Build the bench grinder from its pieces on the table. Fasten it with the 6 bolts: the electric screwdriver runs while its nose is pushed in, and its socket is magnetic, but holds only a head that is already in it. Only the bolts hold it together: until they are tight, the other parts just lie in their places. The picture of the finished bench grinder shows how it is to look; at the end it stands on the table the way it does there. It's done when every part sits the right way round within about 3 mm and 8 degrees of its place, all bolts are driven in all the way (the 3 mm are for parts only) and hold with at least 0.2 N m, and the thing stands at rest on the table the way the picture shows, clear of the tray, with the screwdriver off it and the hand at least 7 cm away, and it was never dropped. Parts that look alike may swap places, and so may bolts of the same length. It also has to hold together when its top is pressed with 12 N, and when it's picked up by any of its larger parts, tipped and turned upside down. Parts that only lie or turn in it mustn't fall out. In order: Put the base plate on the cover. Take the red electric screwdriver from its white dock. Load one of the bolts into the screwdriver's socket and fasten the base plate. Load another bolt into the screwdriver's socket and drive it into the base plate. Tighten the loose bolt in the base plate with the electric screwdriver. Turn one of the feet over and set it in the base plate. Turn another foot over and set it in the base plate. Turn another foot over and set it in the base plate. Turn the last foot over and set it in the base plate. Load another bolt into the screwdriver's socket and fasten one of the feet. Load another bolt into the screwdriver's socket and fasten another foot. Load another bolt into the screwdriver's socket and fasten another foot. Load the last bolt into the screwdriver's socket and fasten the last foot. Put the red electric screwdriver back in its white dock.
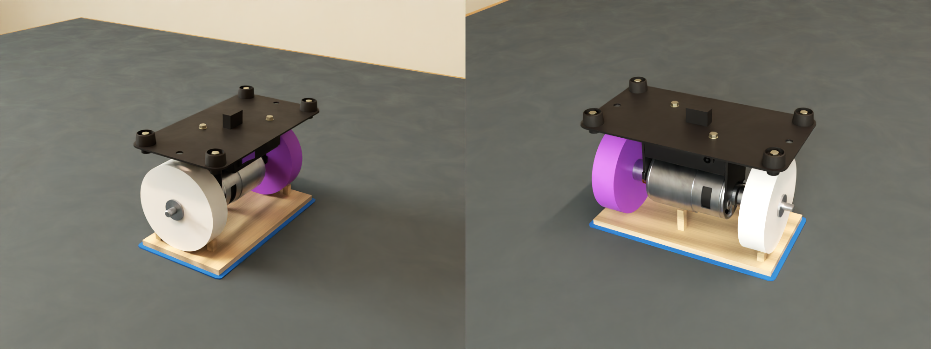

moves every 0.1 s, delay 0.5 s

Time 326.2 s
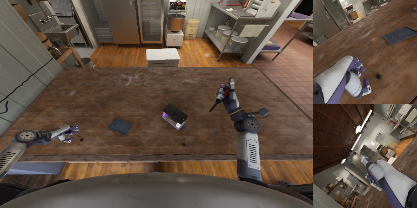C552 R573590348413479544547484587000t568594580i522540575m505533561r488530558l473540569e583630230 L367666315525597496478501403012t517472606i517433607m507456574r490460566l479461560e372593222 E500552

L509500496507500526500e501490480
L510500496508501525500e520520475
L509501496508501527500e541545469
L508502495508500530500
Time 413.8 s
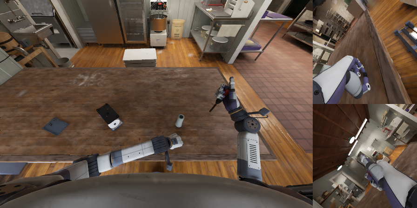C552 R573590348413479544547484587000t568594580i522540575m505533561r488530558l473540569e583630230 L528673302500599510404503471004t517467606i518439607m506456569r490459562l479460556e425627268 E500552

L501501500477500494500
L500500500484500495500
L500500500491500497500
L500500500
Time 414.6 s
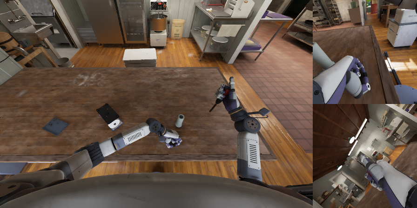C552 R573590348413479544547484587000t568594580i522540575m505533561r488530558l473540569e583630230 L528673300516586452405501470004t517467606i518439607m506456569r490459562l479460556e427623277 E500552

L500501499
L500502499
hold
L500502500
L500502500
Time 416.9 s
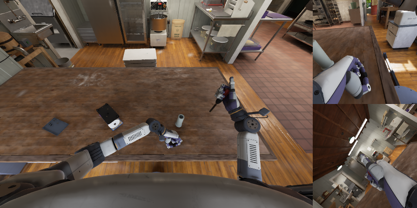C552 R573590348413479544547484587000t568594580i522540575m505533561r488530558l473540569e583630230 L528674300516586451405501470009t517470607i518435608m506456570r490459562l479460556e427624277 E500552

Lt499501500
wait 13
L501500499504500501500
L502500498510500503500
L503501497518500505500
L503501497524500507500
L503500497527500508500t500499500
L503499498529500508500
L502499499530500508500
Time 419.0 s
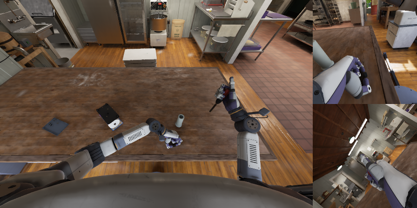C552 R573590348413479544547484587000t568594580i522540575m505533561r488530558l473540569e583630230 L528674300515587453405501470011t517472606i518434608m506456570r490459563l478460557e427624276 E500552

L501498499531500508500m500500501r500501501l500501501
L500499498531500508500m500500502r500500502
L500499498531500508500t500501500m500500503r500500502l500500501
L501499498531501508500r500500502l500500502
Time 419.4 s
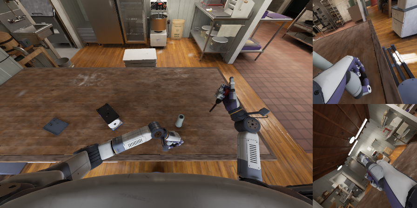C552 R573590348413479544547484587000t568594580i522540575m505533561r488530558l473540569e583630230 L529674300507598482404501471011t517472606i518434608m506456570r490459563l478460557e426625274 E500552

L501499499530500508500m500500502
L500499499530500508500r500501501l501501501
L500500499528500508500
L500501499524500507500
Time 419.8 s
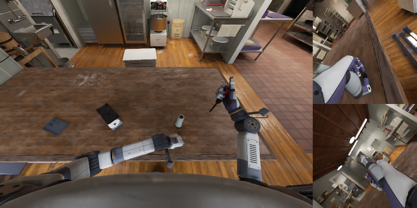C552 R573590348413479544547484587000t568594580i522540575m505533561r488530558l473540569e583630230 L529674301497597522404503471010t517471606i518434608m506456572r490459564l478461558e427629265 E500552

L500502500517500505500
L499503500510500503500
L500502500
hold
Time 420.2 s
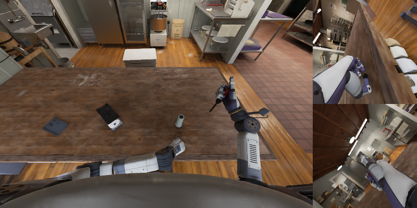C552 R573590348413479544547484587000t568594580i522540575m505533561r488530558l473540569e583630230 L529673302489584553404504473011t517472606i518434608m506457574r490459565l478461559e429631258 E500552

hold
hold
hold
Lt501499501i500501500
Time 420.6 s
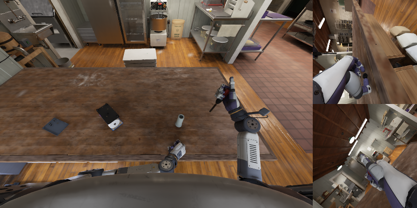C552 R573590348413479544547484587000t568594580i522540575m505533561r488530558l473540569e583630230 L529673302483567572403504474011t517472606i518434608m506457574r490460566l479461559e431633253 E500552

Lt501499500i500502499
Lt501496499i500504498m500500498r500499498l500499498
Lt501495498i501505498m500500497r500500497l500500497
Lm500500497r500500497l501500497
Lt500497499m500500497r500500497l501500498
Lt500498500i500502500m500500497r500500497l501499498
Lt500498500m500500497l500500498
Lt500497500i500503500m500500497r500500497l500500498
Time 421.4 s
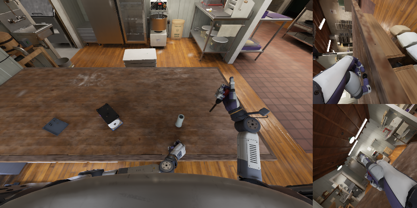C552 R573590348413479544547484587000t568594580i522540575m505533561r488530558l473540569e583630230 L529673302483567573403504474008t517470606i518437607m506457573r490459565l479461558e432633253 E500552

Li500504499m500500497l500500498
Lt500496499m500500497r500499497l500499498
Lm500500497l500499498
Li501504498
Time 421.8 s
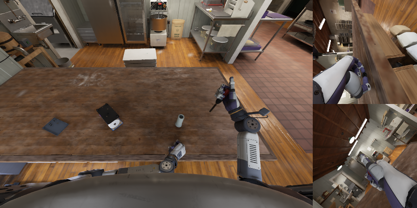C552 R573590348413479544547484587000t568594580i522540575m505533561r488530558l473540569e583630230 L529673302483567573403504474004t518467605i519439606m506456569r490460561l480460555e432633253 E500552

Lm500499498r499499499l500499499
hold
Lr500499499
Lm500499499r500499499l500499499
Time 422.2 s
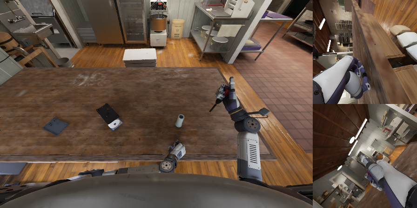C552 R573590348413479544547484587000t568594580i522540575m505533561r488530558l473540569e583630230 L529673302483567573403504474003t517467606i518440607m506456566r490460559l479460553e432633253 E500552

hold
Lr500499499
hold
hold
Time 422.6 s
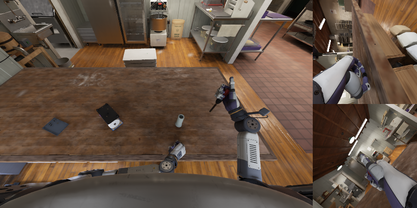C552 R573590348413479544547484587000t568594580i522540575m505533561r488530558l473540569e583630230 L529673302483567573403504474004t517466606i518440607m506455563r490458557l479459551e432633253 E500552

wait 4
L499497500t501497499i500504499m500500501l500500501
L498493500t501498499i500503499m500501502r500500501l500501501
L493486502498497499500r500500502l501501502
L486479505495493498500t500498499m500501503r500501503l501501502e494499502
L475474509490487496500l501501502
L465472512486482494500m500500503r500501502l500501502
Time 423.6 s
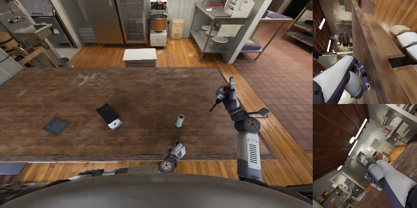C552 R573590348413479544547484587000t568594580i522540575m505533561r488530558l473540569e583630230 L529673302483567573403504474004t517466606i518440607m506455562r490457556l478458550e432633253 E500552

L458473514484478492500i500502499m500500502
L456474514484477491500r500500501e486497495
L456475514484477490500m500500501r500500501
L455476515484477489500l501500501
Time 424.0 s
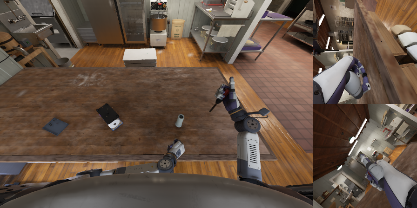C552 R573590348413479544547484587000t568594580i522540575m505533561r488530558l473540569e583630230 L524665304479571567406504466004t518467606i518440607m506456566r490458559l479459553e429632253 E500552

L455477514485477488500m500500501
L454478513486476487500t500499500
L453480513488476485500r500500501
L452483513489477485500
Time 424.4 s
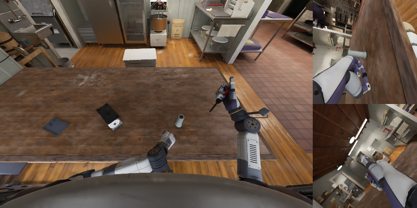C552 R573590348413479544547484587000t568594580i522540575m505533561r488530558l473540569e583630230 L509657308473585546418505443004t518467606i518440608m506456567r490459560l478460554e425632251 E500552

L451486514491477484500t500498499
L451487513492477483500
L452489513494477482500m500500501e475491482
L451490513494477482500
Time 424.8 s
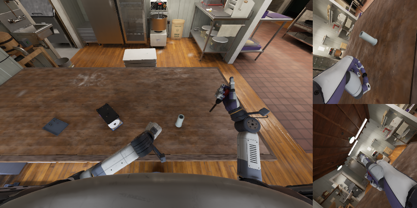C552 R573590348413479544547484587000t568594580i522540575m505533560r488530558l473540569e583630230 L490648313481597517444504417004t518467606i518440607m506456568r490459561l479460555e417630247 E500552

L451493513496477482500
L451495513497476481500
L451497512499476481500
L451498512501477481500
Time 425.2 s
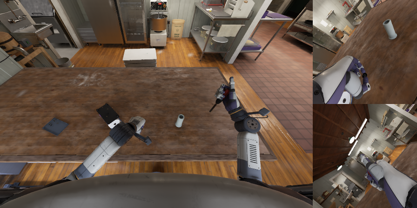C552 R573590348413479544547484587000t568594580i522540575m505533560r488530558l473540569e583630230 L474644317498600504468503405004t518467606i518440607m506456568r490459561l479460555e410628243 E500552

L451499511503477481500
L451500510504477481500
L453503509505477482500
L454505508506477483500
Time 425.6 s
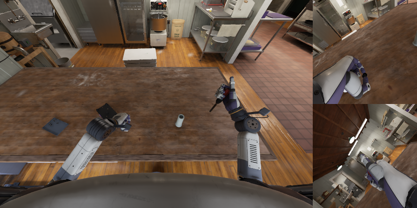C552 R573590348413479544547484587000t568594580i522540575m505533560r488530558l473540569e583630230 L454640322525597503503502400004t518467606i518440607m506456569r490459561l479460555e401623231 E500552

L460510507506480486500
L469514505505485489500
L481516503504490493500
L491513502
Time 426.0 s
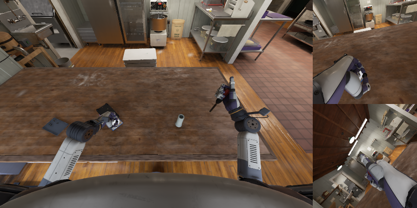C552 R573590348413479544547484587000t568594580i522540575m505533560r488530558l473540569e583630230 L437640327546587517533502406004t518467606i518440607m506456569r490459561l479460555e401621218 E500552

L497507501
hold
hold
hold
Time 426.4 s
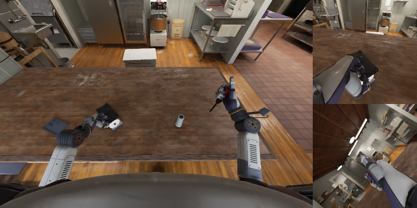C552 R573590348413479544547484587000t568594580i522540575m505533560r488530558l473540569e583630230 L424644330554577534552500415004t518467606i518440607m506456569r490459561l479460555e407622211 E500552

hold
hold
hold
hold
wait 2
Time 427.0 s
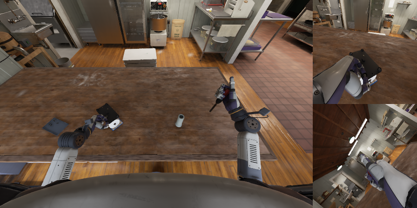C552 R573590348413479544547484587000t568594580i522540575m505533560r488530558l473540569e583630230 L423646330553577535554501416004t518467606i518440607m506456569r490459561l479460555e408623210 E500552

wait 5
L500502500
L501504500
L501506501
L501506501
L501506500
L501506499
L500506499t499498499
L500505500
L500504500
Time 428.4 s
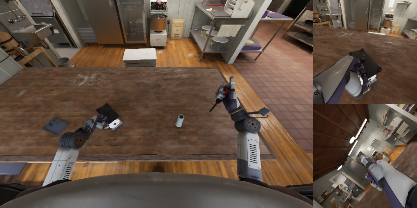C552 R573590348413479544547484587000t568594580i522540575m505533560r488530558l473540569e583630230 L424648330553577535554501416004t518467606i518440607m506456569r490459561l479460555e408623210 E500552

L500500500
Lt500499500
hold
hold
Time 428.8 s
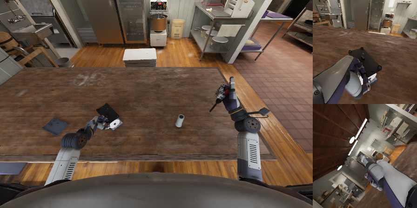C552 R573590348413479544547484587000t568594580i522540575m505533560r488530558l473540569e583630230 L424650330553577535554501416004t517467606i518440607m506456569r490459561l479460555e409623210 E500552

hold
hold
hold
Li500501500
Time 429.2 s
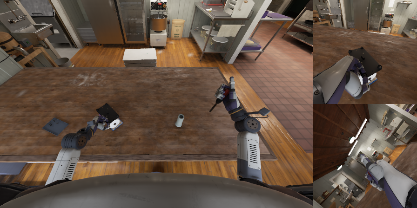C552 R573590348413479544547484587000t568594580i522540575m505533560r488530558l473540569e583630230 L424650330553577535554501416003t517466606i518440607m506456569r490459561l479460555e409623210 E500552

Lt500499500i500501500
Lt500502501i500498500
Lt500504500i500496499
Lt500505501
Lt500503500i500497500
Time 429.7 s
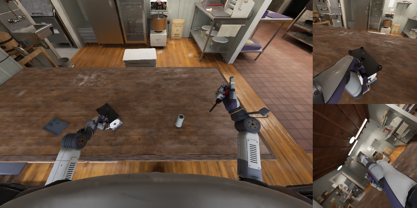C552 R573590348413479544547484587000t568594580i522540575m505533560r488530558l473540569e583630230 L424650330553577535554501416003t517467606i518440607m506456569r490459561l479460555e409623210 E500552

Lt500502500i499498501m500500502r500500502l500500502
Lm500500504r500501503
hold
Ll500500502
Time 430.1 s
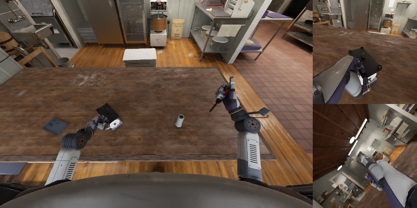C552 R573590348413479544547484587000t568594580i522540575m505533560r488530558l473540569e583630230 L424650330553577535553501416008t517470606i518437607m506456569r490459561l479460555e409623210 E500552

Li500499500r500500502
hold
Ll500501501
hold
L500498500
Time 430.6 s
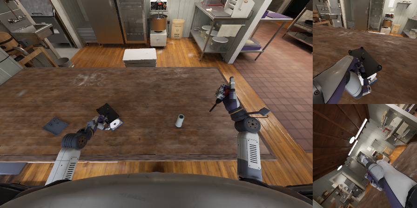C552 R573590348413479544547484587000t568594580i522540575m505533560r488530558l473540569e583630230 L424650330553577535554501416011t517472606i517435608m506456573r490460564l479460558e409623210 E500552

L499495500
L496491498
L493487495m500500501
L489485492
L487484491
L487486492
L490490494
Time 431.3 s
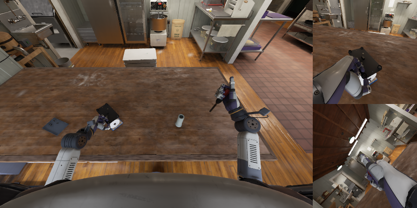C552 R573590348413479544547484587000t568594580i522540575m505533560r488530558l473540569e583630230 L424649330553577535554501416011t517472606i518434607m506456573r490459566l479461559e408623210 E500552

L494495496
hold
hold
hold
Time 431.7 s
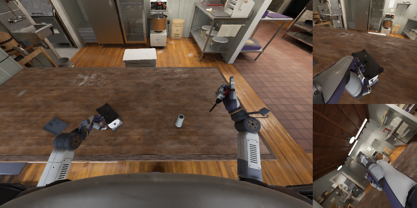C552 R573590348413479544547484587000t568594580i522540575m505533560r488530558l473540569e583630230 L420643327553577535554501416011t517472606i518434608m506456574r490459566l479461559e404620207 E500552

hold
hold
hold
hold
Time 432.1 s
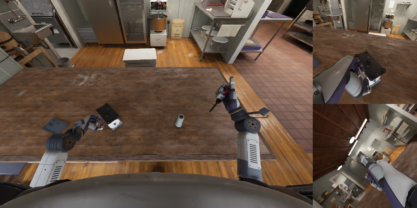C552 R573590348413479544547484587000t568594580i522540575m505533560r488530558l473540569e583630230 L418641326553577535554501416011t517472606i518434608m506456574r490459566l479461559e403618206 E500552

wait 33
L499499500
L499498500
L500497500
hold
L500498500
hold
hold
hold
hold
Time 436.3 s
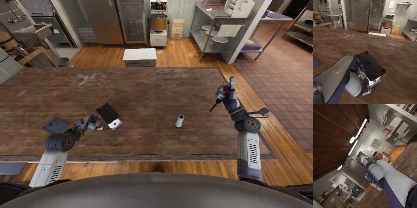C552 R573590348413479544547484587000t568594580i522540575m505533560r488530558l473540569e583630230 L418641326553577535554501416011t517472606i518434608m506456574r490459566l479461559e403618207 E500552

hold
B500503500
B500510500
B500519500
L498501500500500499500 B500529500
B500538500
B500546500
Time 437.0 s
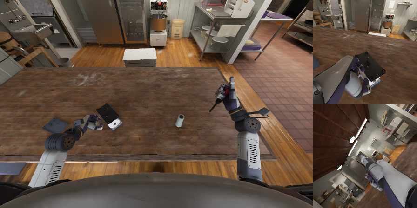C552 R573590348413479544547484587000t568594580i522540575m505533560r488530558l473540569e583630230 L417640326553577535554501416011t517472606i518434608m506456574r490459566l479461559e402618207 E500552

B500553501
B500559501
B500565500
B500569500
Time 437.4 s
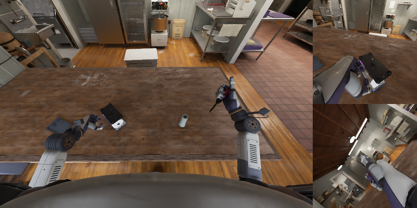C552 R572590348413479544547484587000t568594580i522540575m505533560r488530558l473540569e584630230 L417640326553577535554501416011t517472606i518434608m506456574r490459566l479461559e404618207 E500552

B499572500
B499573501
B500573501
B501573501
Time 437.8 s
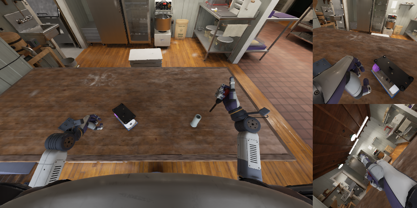C552 R572590348413479544547484587000t568594580i522540575m505533560r488530558l473540569e583630230 L417640326554577535554501416011t517472606i518434608m506456574r490459566l479461559e402618207 E500552

B500572500
B499568500
B500564500
B501558500
